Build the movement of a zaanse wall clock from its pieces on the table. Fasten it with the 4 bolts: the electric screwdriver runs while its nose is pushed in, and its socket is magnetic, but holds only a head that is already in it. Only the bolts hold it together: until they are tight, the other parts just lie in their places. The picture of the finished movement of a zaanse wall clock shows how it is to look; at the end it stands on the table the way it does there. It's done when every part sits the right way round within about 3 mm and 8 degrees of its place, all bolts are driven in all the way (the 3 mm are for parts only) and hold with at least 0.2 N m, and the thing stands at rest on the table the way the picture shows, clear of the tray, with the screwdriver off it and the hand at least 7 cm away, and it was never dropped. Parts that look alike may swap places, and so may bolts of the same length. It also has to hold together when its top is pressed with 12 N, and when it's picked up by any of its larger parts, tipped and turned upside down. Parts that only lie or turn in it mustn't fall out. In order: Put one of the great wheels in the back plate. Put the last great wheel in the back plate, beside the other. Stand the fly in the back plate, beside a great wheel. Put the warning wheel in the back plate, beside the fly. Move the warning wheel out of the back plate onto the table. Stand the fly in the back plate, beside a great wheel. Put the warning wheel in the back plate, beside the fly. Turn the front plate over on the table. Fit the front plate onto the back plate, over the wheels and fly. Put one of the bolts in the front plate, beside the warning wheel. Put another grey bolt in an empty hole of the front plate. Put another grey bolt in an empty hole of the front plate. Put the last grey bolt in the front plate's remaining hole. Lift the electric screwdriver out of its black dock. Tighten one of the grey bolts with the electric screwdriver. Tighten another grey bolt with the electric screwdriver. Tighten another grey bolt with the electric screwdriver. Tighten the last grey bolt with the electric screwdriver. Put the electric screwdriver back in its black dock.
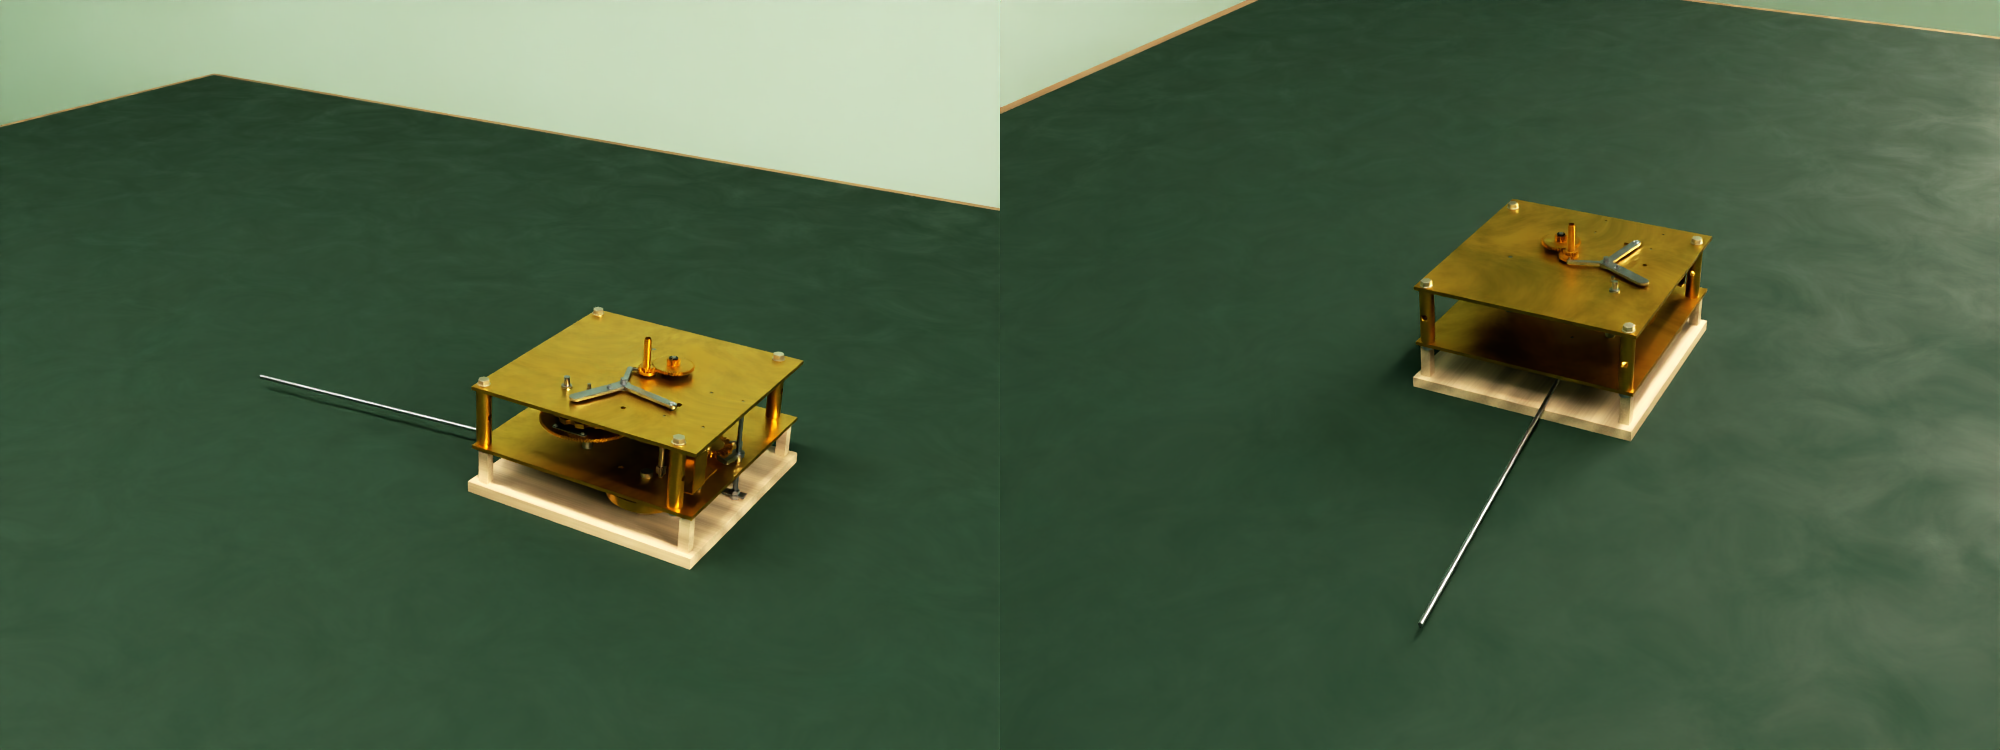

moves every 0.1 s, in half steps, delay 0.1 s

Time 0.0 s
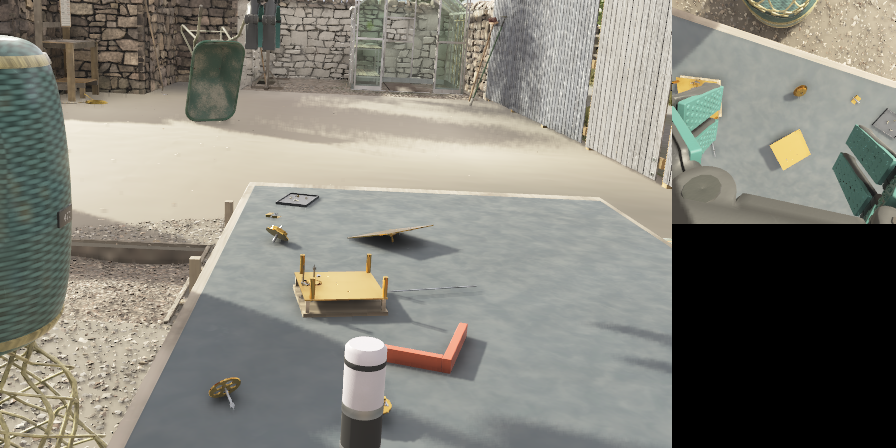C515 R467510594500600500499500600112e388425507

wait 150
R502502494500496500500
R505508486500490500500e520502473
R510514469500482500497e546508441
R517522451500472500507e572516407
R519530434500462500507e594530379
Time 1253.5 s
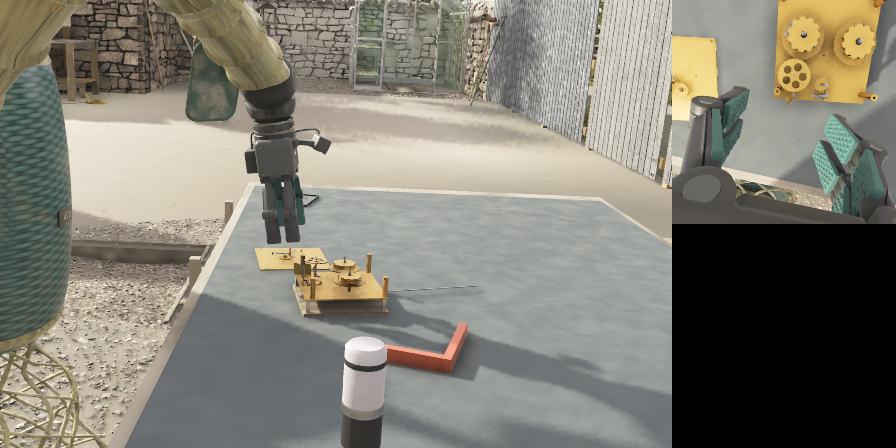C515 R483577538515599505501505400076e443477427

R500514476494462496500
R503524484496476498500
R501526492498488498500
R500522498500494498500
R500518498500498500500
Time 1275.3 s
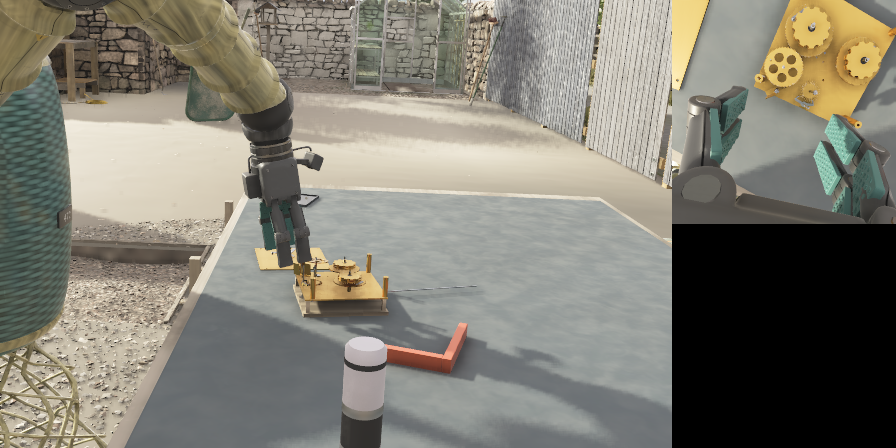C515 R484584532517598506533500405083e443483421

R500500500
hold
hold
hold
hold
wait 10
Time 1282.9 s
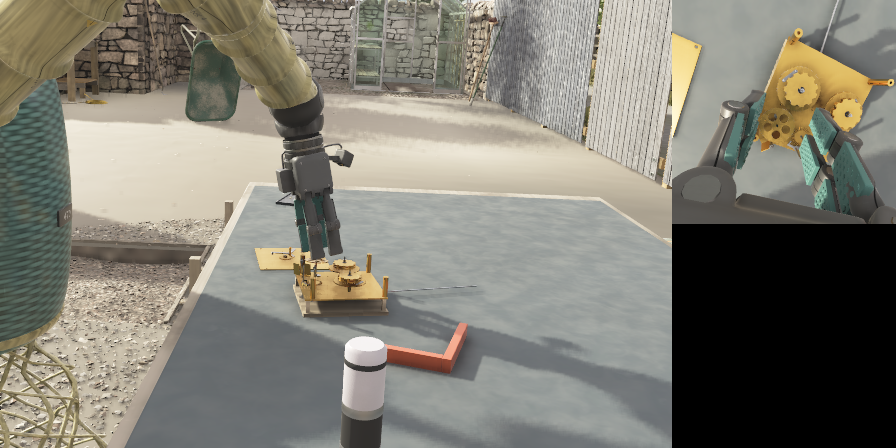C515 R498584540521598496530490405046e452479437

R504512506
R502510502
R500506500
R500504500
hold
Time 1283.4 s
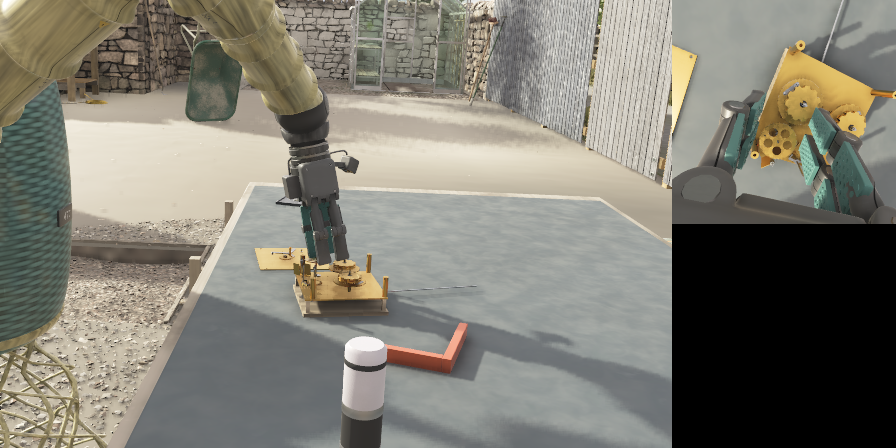C515 R500587541521598495530489405047e454480440

hold
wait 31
R498500500500500500495
hold
hold
hold
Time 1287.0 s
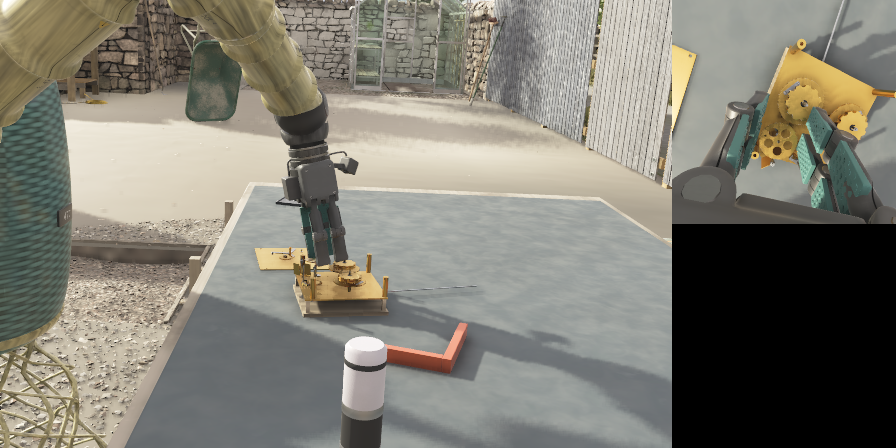C515 R500587541522598495530489405042e455480440

R500500502500500500497
hold
hold
R500500500500500500497
hold
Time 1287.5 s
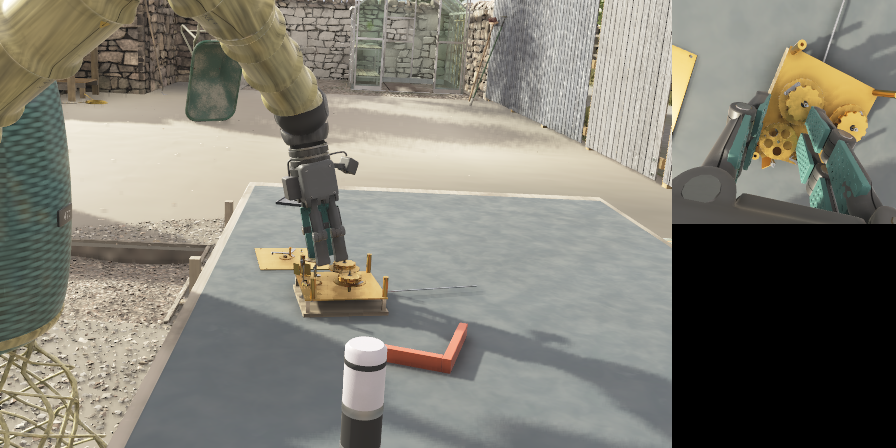C515 R500587541521598495530489405039e455480440

R500500500500500500496
hold
hold
hold
hold
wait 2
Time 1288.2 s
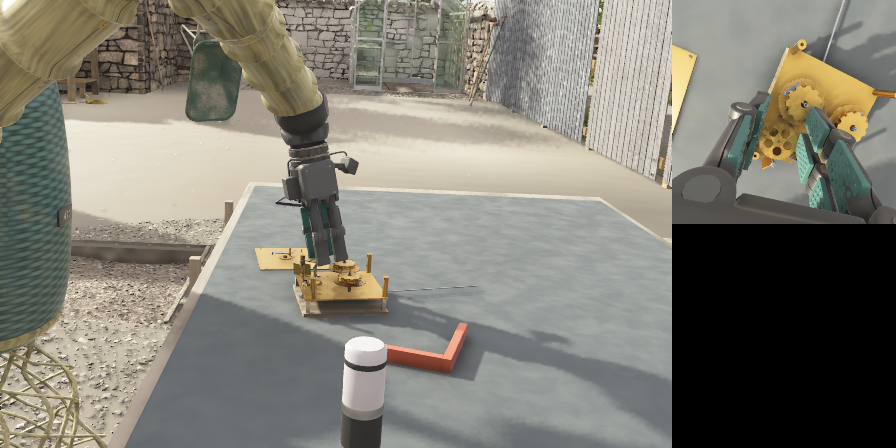C515 R500587541521598496530489405038e455480440

hold
hold
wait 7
R500498500502500500500
R500498498504500502500
R500500496506500502500
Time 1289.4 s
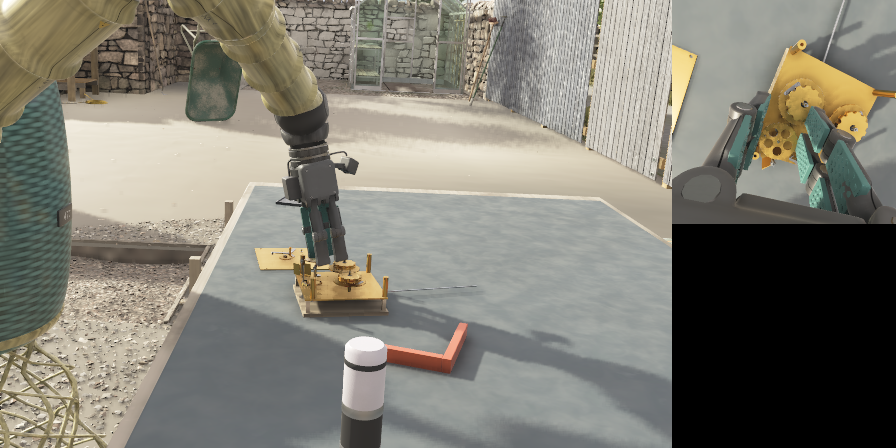C515 R500587541521598497530490405038e454481439

R500500496506498502500e498518476
R500500498506498502500
R500500498506500504500
R500500498506500504500
R500500498506498502500
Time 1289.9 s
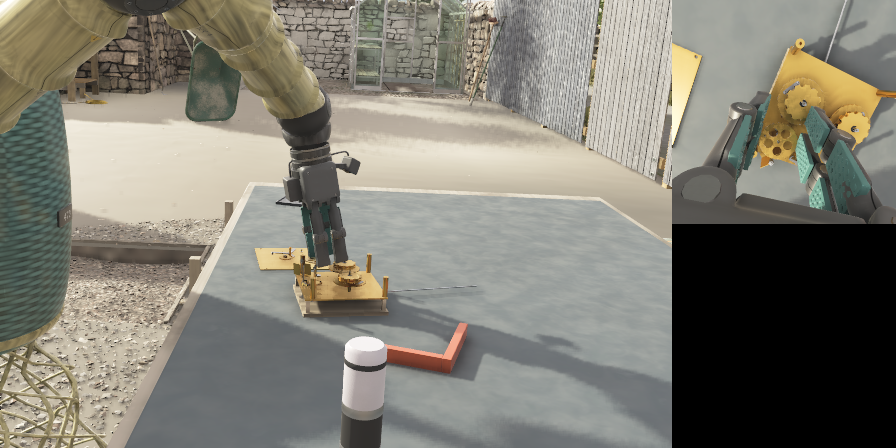C515 R500587541519598502530496405038e454484434

R500500498
R500500498502500500500
hold
hold
hold
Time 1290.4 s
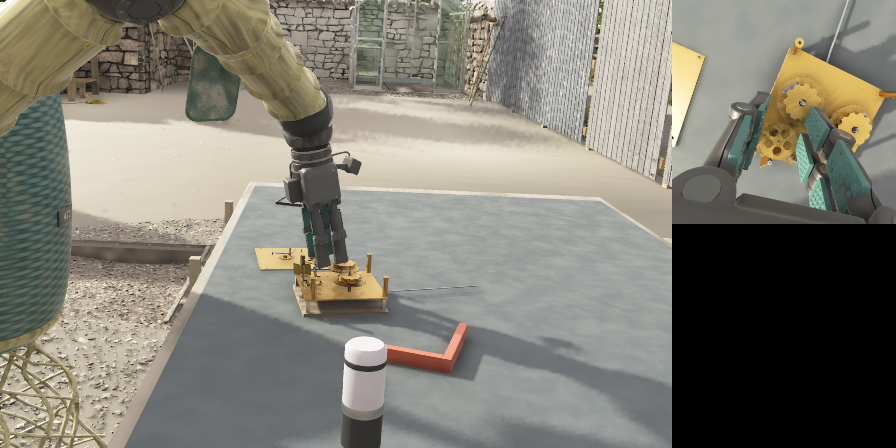C515 R500587540519598506531500405038e453486431

hold
hold
hold
hold
hold
hold
hold
R500500500500500500490
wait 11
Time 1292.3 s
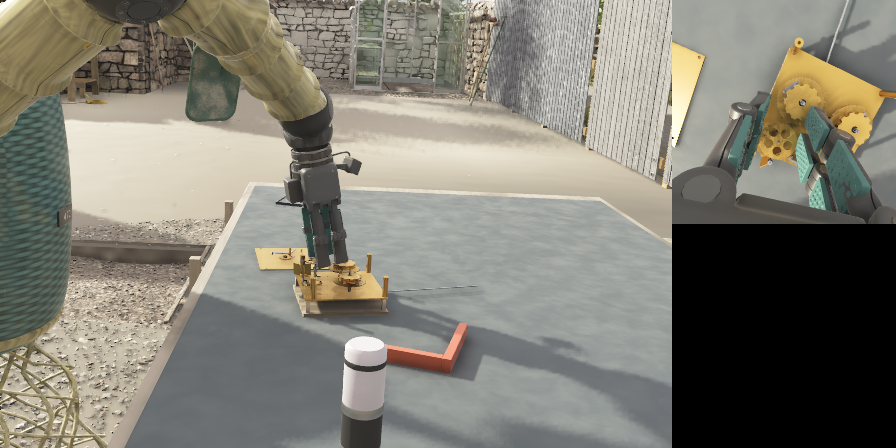C515 R500587540519598506531500405038e453486431

hold
hold
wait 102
R500502500502502502500
R500502498504504502500
hold
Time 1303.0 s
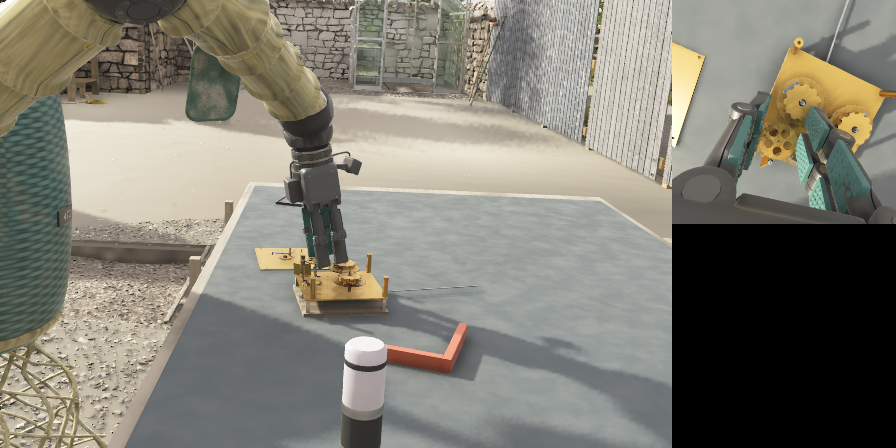C515 R500587540518598507530501405038e453486431

hold
hold
hold
hold
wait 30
R500504500502500500500
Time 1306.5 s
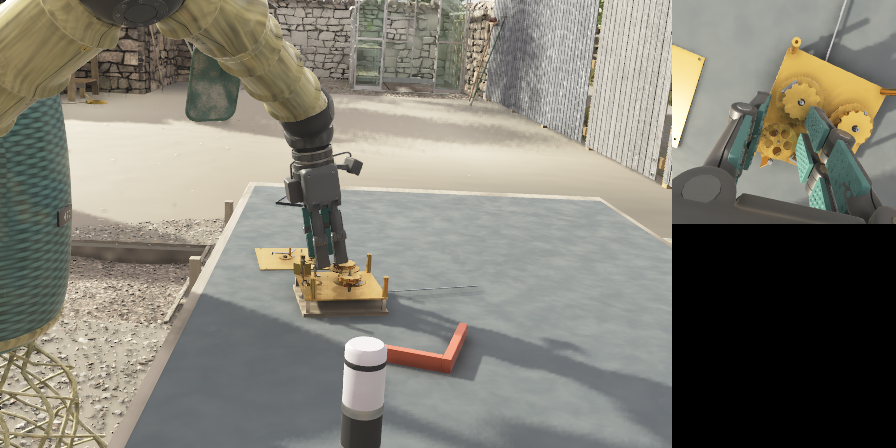C515 R500587540518598508529502404038e453486430

R500504498502504500500
R500504496502518498500
R500506496500530498500
R500506496498534498500e499484520
R500506496498536498500
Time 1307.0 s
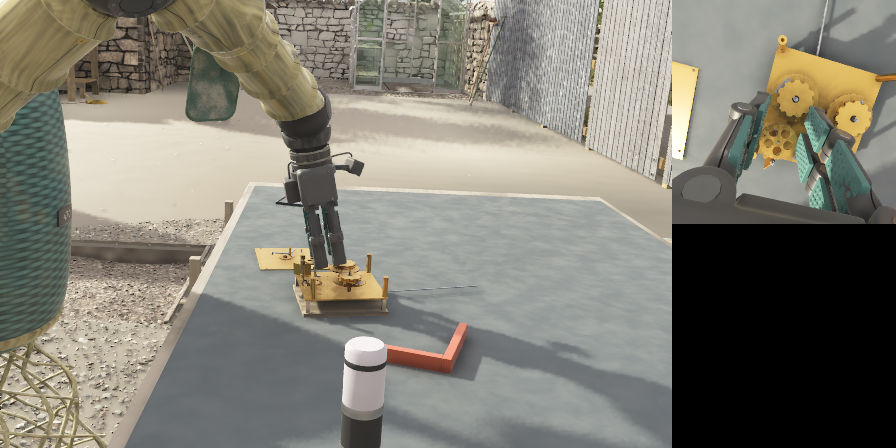C515 R500587539520598506514503401038e452484430

R500506494500538498500
R500506496502530498500
R500506500504502498500
R500506504504476498500e502520476
R500506504504466498500
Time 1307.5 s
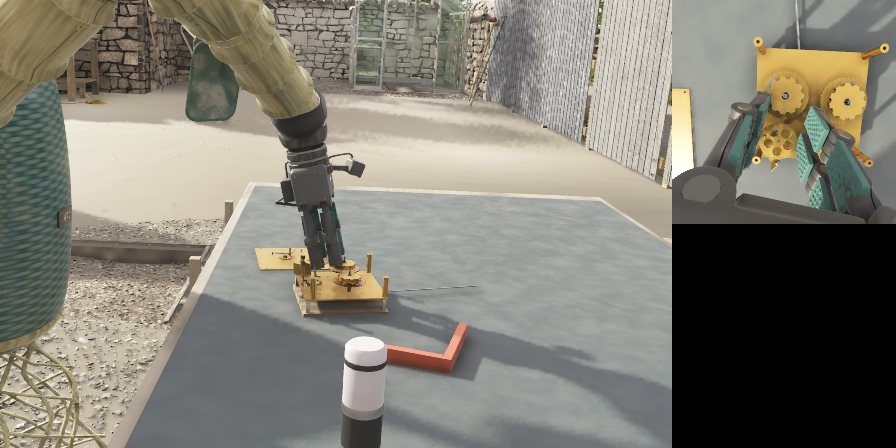C515 R500587538523597504497505400038e451481433

R500506506502464498500
R500506506500464496500
R500506506498470496500
R500506502498496496500e504504502
R502506498498524496500
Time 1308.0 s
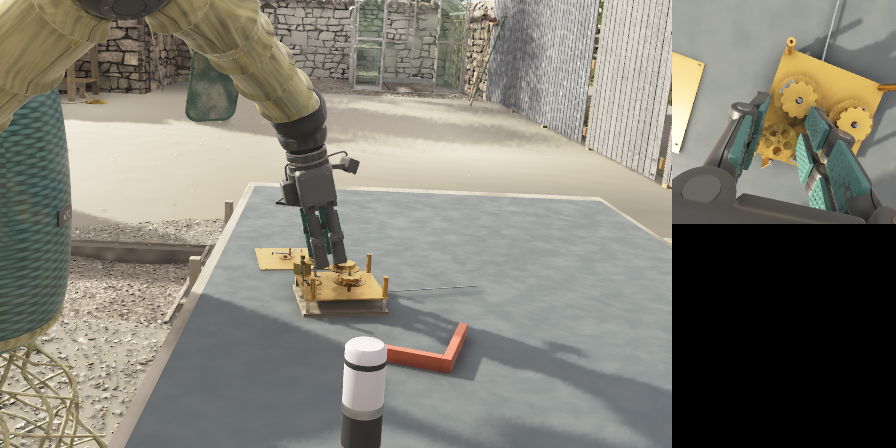C515 R500587539523597510525504403038e451485428

R502506496498534498500
R502506496500536498500
R500506494502538498500e499484520
R500506496502530496500
R500506500502502496500
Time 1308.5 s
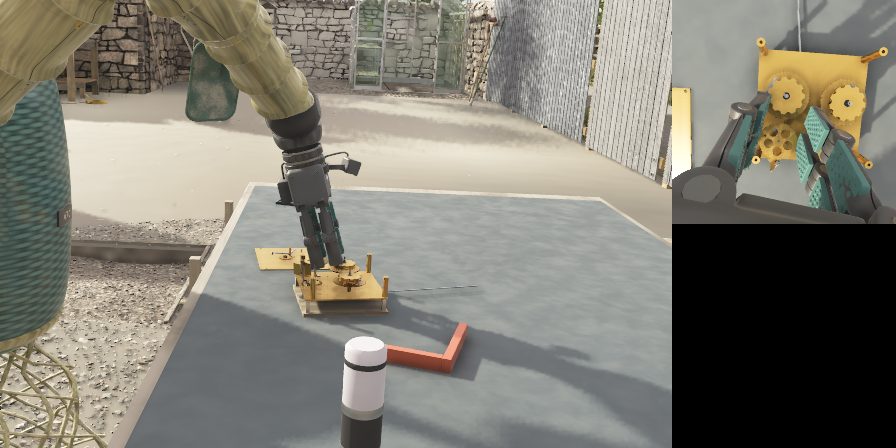C515 R499587538527596503494505400038e450481433

R502506504502476498500
R502506504500466498500e502524476
R500506506500464498500
R500506506500464496500
R500506506500466496500
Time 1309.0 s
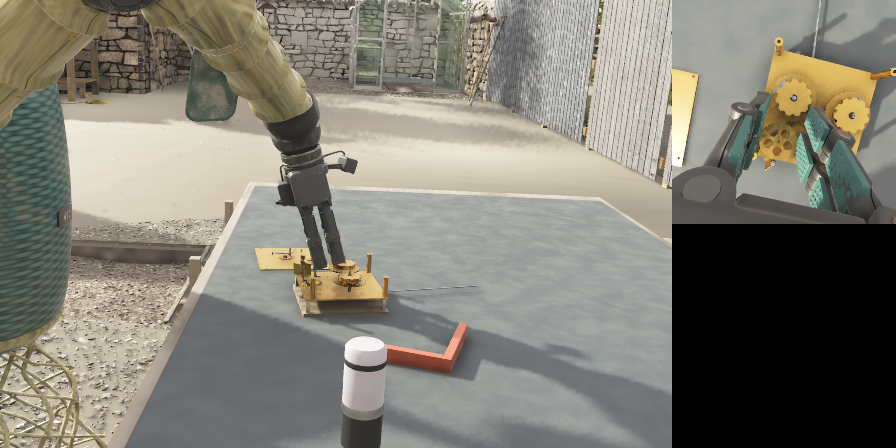C515 R499587539527596510520505402038e450484428

R500506504500480498500
hold
hold
hold
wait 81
R500506500502500500500
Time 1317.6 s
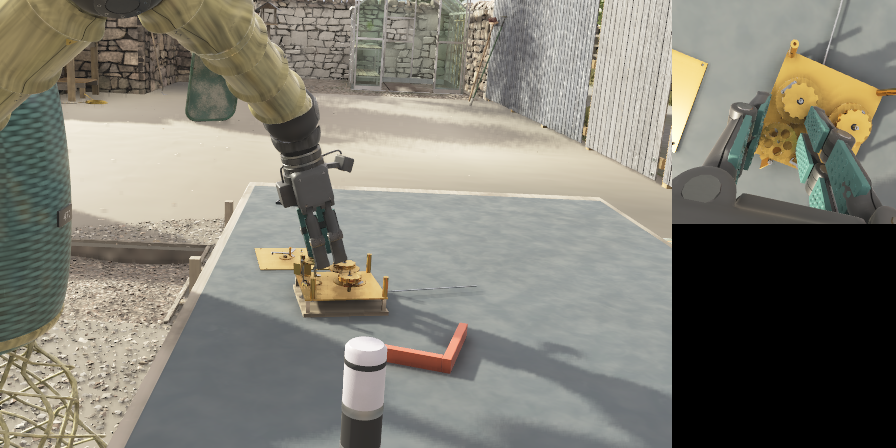C515 R499587539527596512529504404038e450485427

R500504498506500498500
R498504498506502498500
hold
R500504500500500500500
hold
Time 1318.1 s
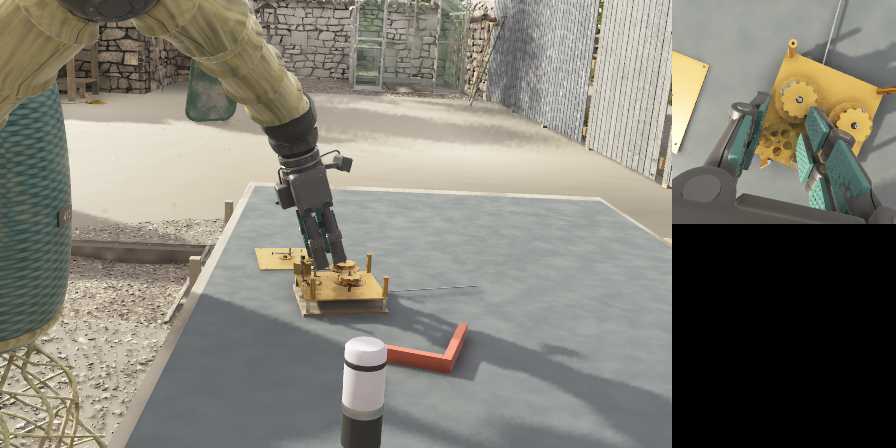C515 R499587539528595515528507404038e449485425

hold
hold
hold
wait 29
R500504502500500500515
R500504502500500500507
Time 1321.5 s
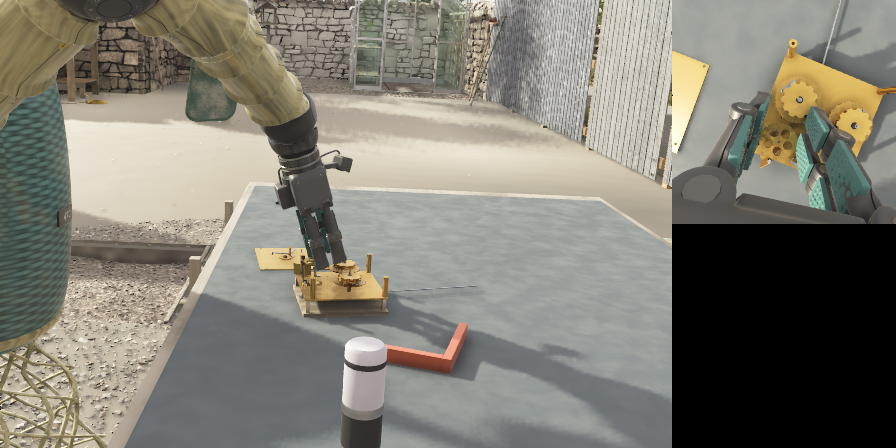C515 R499587539528595515528507404038e448486425

hold
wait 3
R500500500
hold
hold
hold
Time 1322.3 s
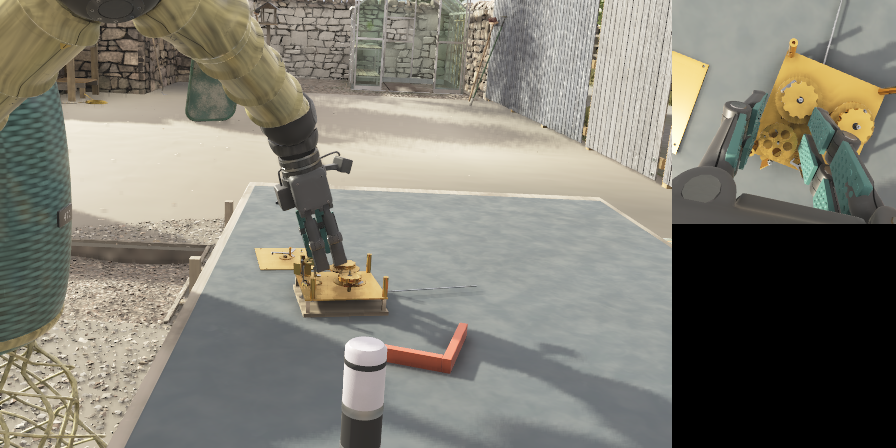C515 R499587539528595515528507404045e449486425

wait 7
R500498500
R500496500500500500504
R500490500
R500486500500500500504e496500494
R498482500
R494480498498500502509
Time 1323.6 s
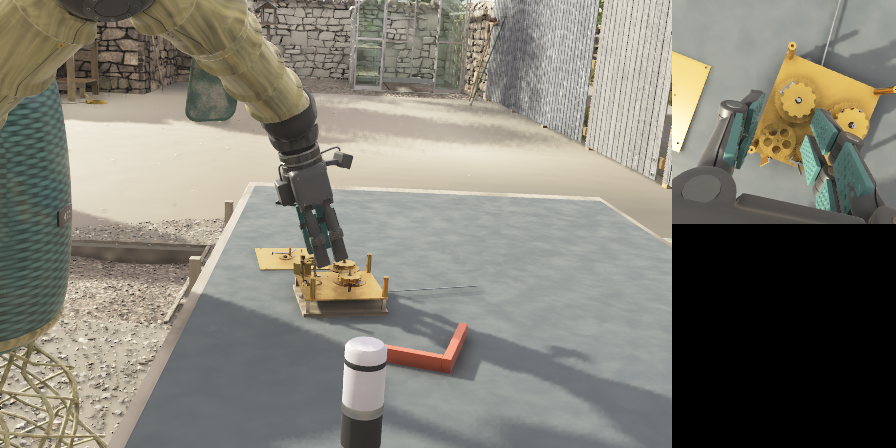C515 R499584539528595515528507404049e448485424

R484482495496500504500
R473488490494500504509
R463498483492502507500e490492495
R454506479491502511506
R453510481491502511500
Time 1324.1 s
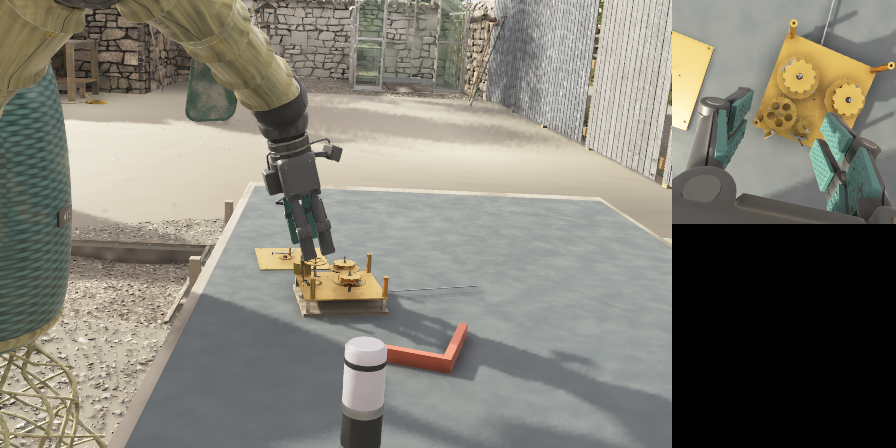C515 R491582535522597510527504404078e445482423

R459510483491502509500
R469508488492502507503
R481504493496500506500e502502500
R490502497498500504500
hold
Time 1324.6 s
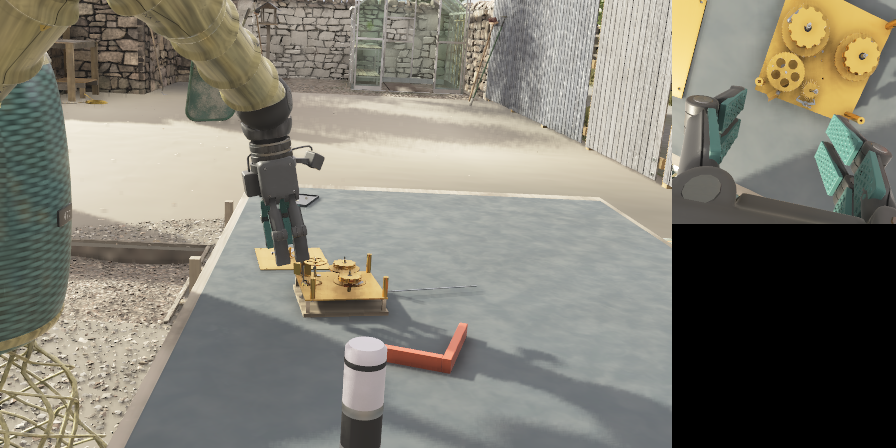C515 R484584532517598505526500403080e443481423

hold
R500500502
hold
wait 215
R502500502500500500503
R503498508500500500503
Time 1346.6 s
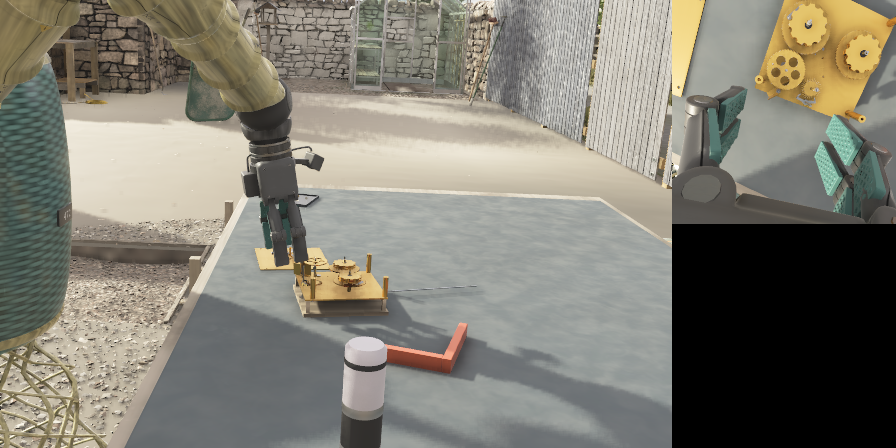C515 R483584532517598505526500403080e444481423

R507498514498500500492
R511498519498500502500
R514498525500500502493
R516498531500500502500e522504526
R519498535500500504496
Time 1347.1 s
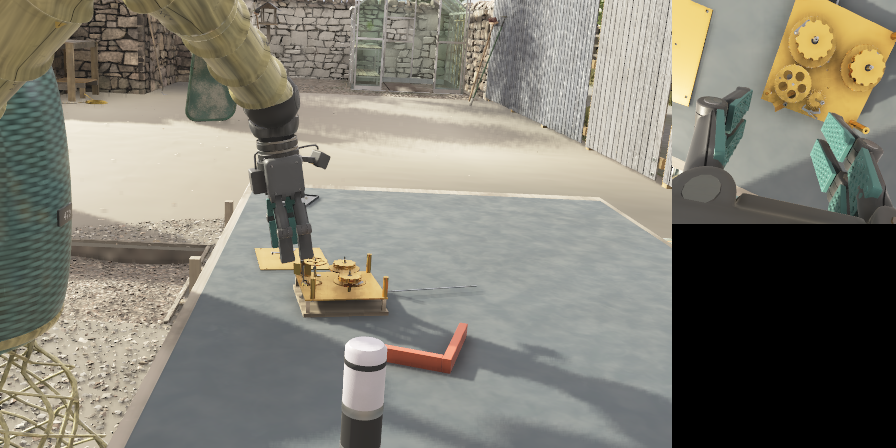C515 R486584536516599504526500403070e447480427

R521498535498500504500
R518498531498500502496
R516500529500500502500
R514504523500500502500
R509506517
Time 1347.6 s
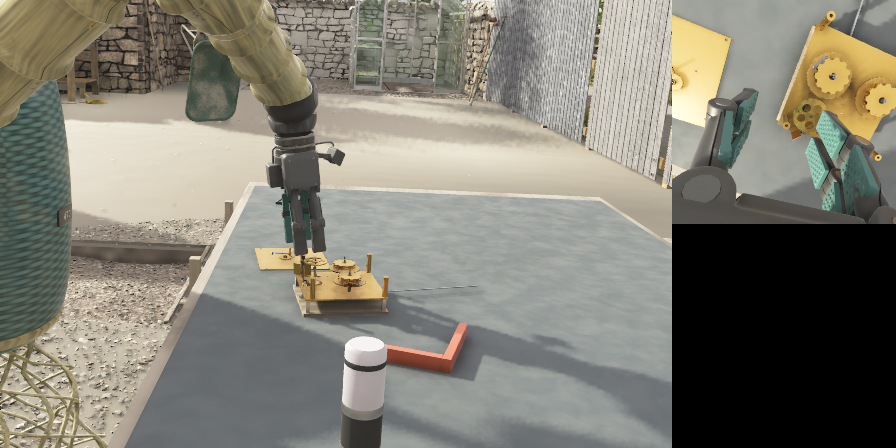C515 R491583545513599503526500403061e453480437

R505504512
R502504504
R500504500500500500503
hold
R498500502500500500495
